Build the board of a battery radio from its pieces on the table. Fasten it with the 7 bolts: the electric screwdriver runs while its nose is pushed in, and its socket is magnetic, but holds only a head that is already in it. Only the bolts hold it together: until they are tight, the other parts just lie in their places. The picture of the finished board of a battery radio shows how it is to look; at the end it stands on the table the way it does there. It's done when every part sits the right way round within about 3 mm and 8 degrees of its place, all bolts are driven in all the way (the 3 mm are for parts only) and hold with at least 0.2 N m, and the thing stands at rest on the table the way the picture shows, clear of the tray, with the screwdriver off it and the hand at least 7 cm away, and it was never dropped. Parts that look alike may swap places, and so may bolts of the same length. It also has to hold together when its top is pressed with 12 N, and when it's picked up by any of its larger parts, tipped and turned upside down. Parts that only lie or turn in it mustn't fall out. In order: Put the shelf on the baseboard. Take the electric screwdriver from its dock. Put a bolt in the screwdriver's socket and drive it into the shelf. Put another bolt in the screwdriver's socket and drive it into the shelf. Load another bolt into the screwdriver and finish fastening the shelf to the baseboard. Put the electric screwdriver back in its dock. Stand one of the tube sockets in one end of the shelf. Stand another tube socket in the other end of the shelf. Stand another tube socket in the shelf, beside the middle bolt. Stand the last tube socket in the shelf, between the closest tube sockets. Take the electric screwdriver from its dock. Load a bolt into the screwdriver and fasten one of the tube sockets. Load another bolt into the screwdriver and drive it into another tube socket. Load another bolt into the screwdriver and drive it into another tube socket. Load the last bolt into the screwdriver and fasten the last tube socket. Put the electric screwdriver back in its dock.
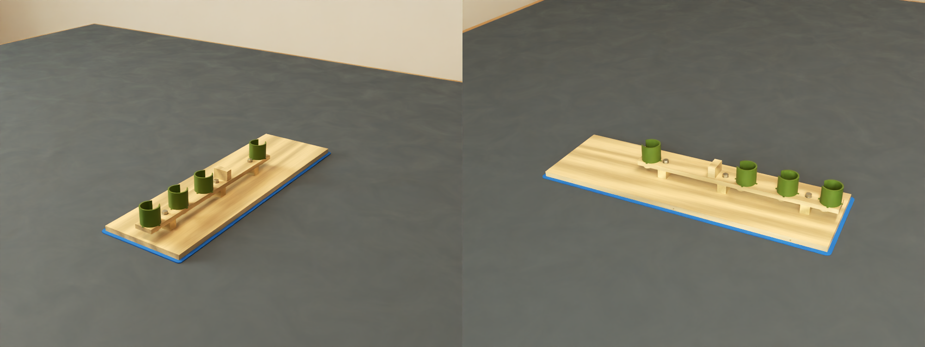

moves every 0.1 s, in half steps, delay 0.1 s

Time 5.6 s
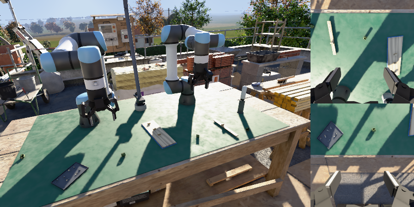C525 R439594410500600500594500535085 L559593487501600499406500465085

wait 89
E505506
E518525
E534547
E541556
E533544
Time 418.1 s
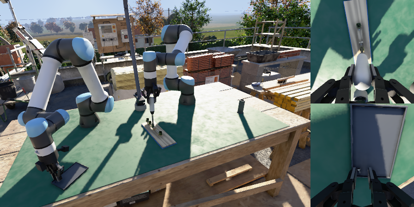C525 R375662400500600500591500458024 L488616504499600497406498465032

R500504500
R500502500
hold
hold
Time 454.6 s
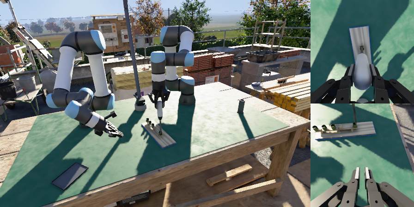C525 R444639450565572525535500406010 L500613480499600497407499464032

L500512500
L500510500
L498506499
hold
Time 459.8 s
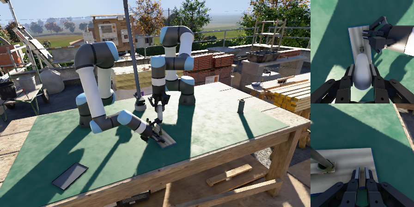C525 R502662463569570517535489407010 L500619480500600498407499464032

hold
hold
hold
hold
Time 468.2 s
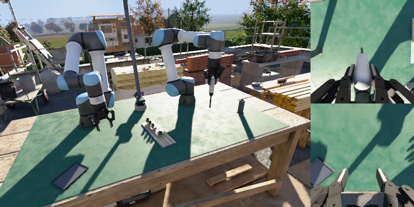C525 R422629454504600500590496544059 L589594520499600498403499476032

R488498498 L590490538501502498500
R496500499501498503500 L592490539501504498500
L590488538
L592488541501504498500
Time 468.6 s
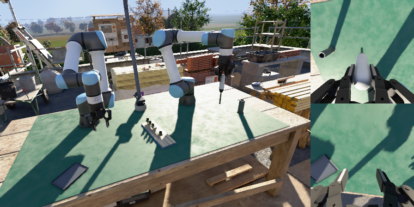C525 R418628454500600501586500551059 L609592529500600498402499479032

L592490541
L590494538
L591498536501502498500
L590500538
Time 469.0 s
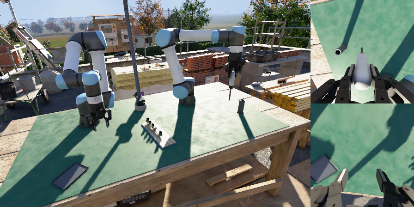C525 R419629454500600501586500551059 L628590538500600498402500481032

L588502539
L585504536
L570504529
L555502523
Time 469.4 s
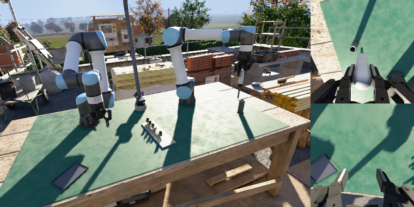C525 R419628454500600501586500551059 L647591546500600498402499482032

L537502516
L522502510
L509504504500500500500
L502512501
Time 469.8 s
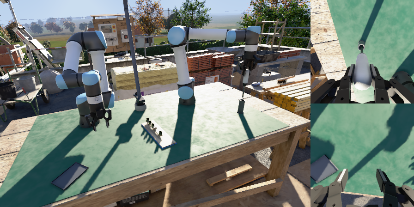C525 R419628454500600501586500551059 L656592550500600498402500482032

L500522500
L500532500
L500546500
L500556500
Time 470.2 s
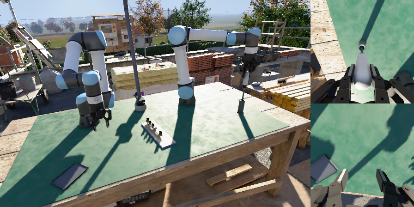C525 R419629454500600501586500551059 L656597550500600498402500482032

L500558500
L498554499
L498546499
L500536500
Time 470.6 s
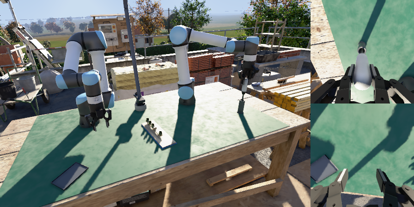C525 R419628454500600501586500551059 L656611550500600498402499482032

L500524500
L500514500
hold
hold
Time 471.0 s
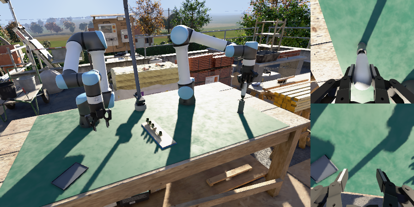C525 R419628454500600501586500551059 L656616550500600498402500482032

hold
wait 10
L500500500
L501504498
L500510496
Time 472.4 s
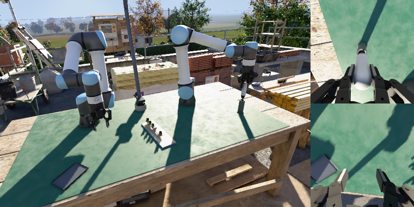C525 R419628454500600501586500551059 L656616550500600498402500482032

L499512497
L500514500
L500514500
L500514500
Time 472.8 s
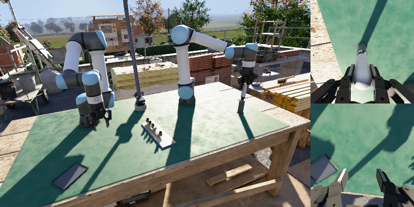C525 R419628454500600501586500551059 L656619550500600498402500482032

L500514500
L500512500
L500508500
L500504500
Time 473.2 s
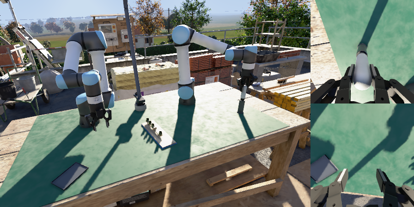C525 R419628454500600501586500551059 L656622550500600499402500481032

hold
L499502497
hold
hold
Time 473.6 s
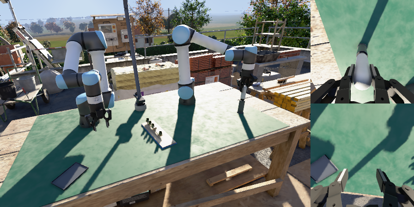C525 R419628454500600501586500551059 L657622550500600499402500481032

hold
hold
L499502497497500501518
hold
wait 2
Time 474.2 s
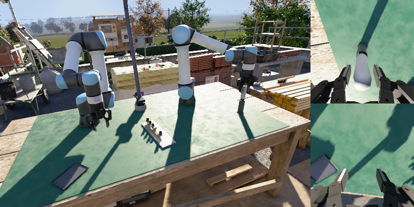C525 R419629454500600501586500551059 L656623550500600499402500481051

hold
L500494500
L500488500
L502476501
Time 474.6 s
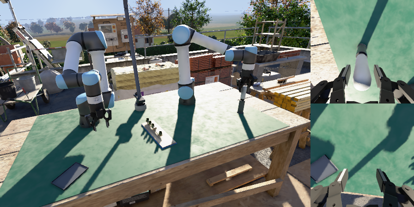C525 R419628454500600501586500551059 L656622550500600499402499481050

L500464500
L500450500
L500440500
L500434500
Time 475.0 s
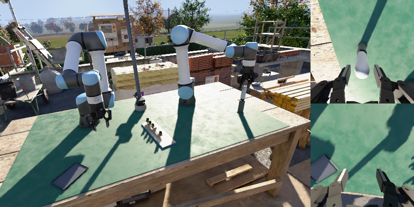C525 R419628454500600501586500551059 L656613550500600498402500481050

L500436500
L500444500
L500454500
L500470500
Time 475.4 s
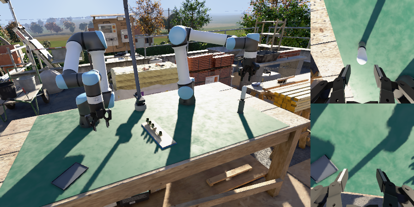C525 R419629454500600501586500551059 L656601550500600498402500481050

L500482500
L500492500
hold
hold
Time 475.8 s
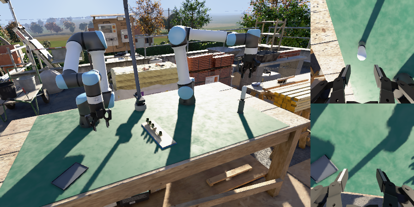C525 R419629454500600501586500551059 L656596550500600498402500481050

hold
hold
hold
hold
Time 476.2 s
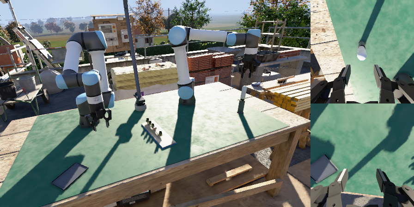C525 R419629454500600501586500551059 L656596550500600498402499481050

hold
hold
hold
hold
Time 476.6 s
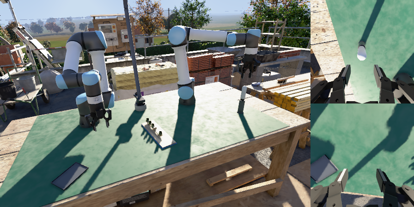C525 R419628454500600501586500551059 L656596550500600498402499481050

done
